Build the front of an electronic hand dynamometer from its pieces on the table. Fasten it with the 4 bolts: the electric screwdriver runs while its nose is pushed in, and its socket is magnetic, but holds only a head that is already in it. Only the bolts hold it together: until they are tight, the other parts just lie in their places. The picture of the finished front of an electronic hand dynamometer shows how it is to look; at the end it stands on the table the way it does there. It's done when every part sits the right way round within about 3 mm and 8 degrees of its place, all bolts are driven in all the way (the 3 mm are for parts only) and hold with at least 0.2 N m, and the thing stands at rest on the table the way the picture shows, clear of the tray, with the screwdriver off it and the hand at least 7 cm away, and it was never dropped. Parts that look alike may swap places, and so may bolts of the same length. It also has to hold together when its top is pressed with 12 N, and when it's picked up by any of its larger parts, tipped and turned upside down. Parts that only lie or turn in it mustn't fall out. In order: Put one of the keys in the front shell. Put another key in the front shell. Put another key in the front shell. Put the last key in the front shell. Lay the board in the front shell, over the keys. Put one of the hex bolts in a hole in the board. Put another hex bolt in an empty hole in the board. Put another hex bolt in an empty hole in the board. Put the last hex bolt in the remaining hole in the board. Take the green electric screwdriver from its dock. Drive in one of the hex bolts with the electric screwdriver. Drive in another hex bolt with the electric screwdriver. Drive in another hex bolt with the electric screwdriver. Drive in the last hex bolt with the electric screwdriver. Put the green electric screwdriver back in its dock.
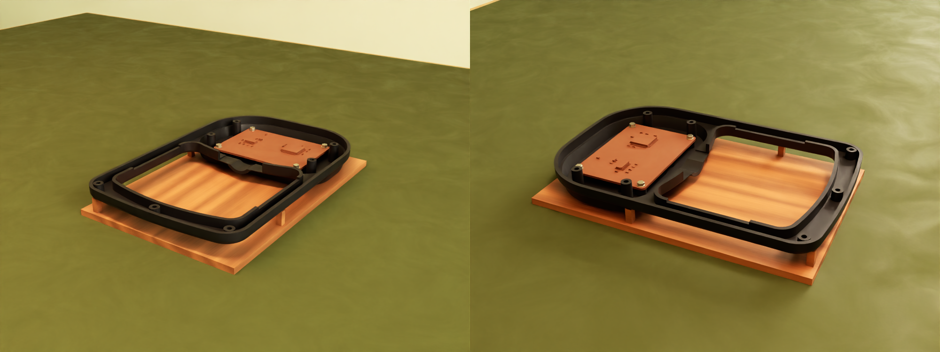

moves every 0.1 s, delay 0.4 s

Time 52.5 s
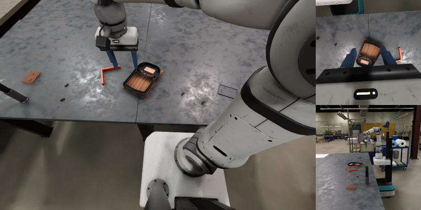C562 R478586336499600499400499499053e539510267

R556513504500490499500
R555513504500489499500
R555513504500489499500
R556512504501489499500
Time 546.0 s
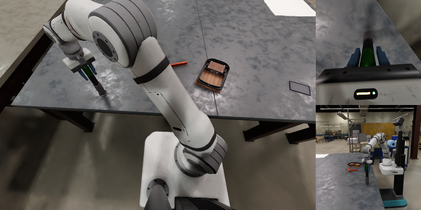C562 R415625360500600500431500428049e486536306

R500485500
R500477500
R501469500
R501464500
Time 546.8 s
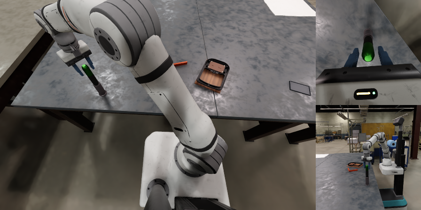C562 R416612360500600500431500428049e489533305

R500490500
hold
hold
hold
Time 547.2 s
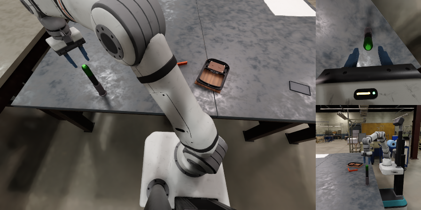C562 R415601360500600500431500428049e490532304

hold
hold
hold
hold
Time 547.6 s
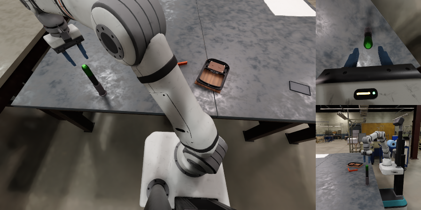C562 R416600360500600500431500428049e490532304

hold
hold
hold
hold
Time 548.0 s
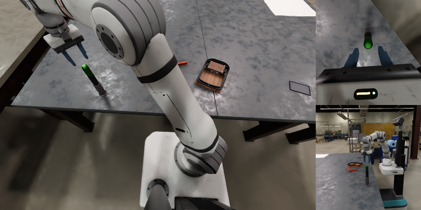C562 R416600360500600500431500428049e490532304

hold
hold
hold
hold
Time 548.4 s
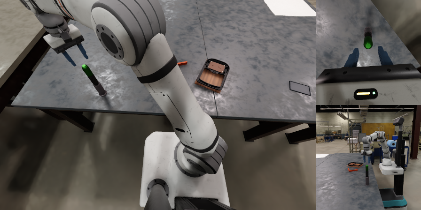C562 R416600360500600500431500428049e490532304

done
